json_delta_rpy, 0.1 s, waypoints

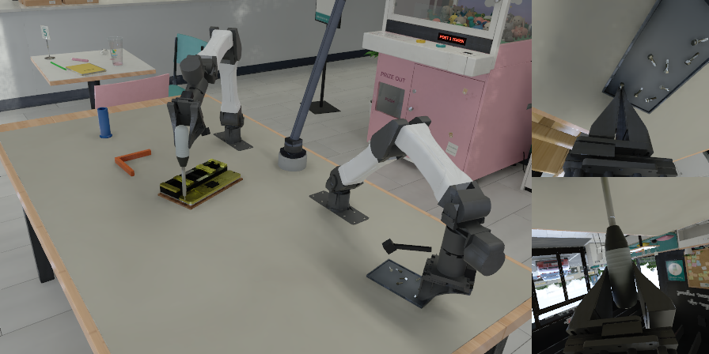R 437 51 198, 63 59 -50, -68 73 -1, 37. L 187 706 15, 0 0 -100, -88 -48 0, 2. Camera 965 1171 723, -52 -72 -45, -82 58 3

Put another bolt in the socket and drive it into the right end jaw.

{"right": {"position": {"x": -0.5, "y": -0.6, "z": 0.2}, "grip": 0.37}, "left": {"rotation": {"roll": 0.0, "pitch": -0.1, "yaw": 0.1}, "grip": 0.00}}
